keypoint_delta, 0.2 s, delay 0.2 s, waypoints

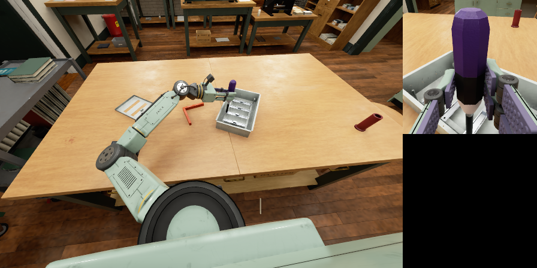R 139 421 554, 94 25 25, 25 0 -97, 30. Base. Head -8 54. Camera 1327, 0 81 59, 100 0 0

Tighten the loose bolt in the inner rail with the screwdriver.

R501502503507500470492500528 B500500500 E501500
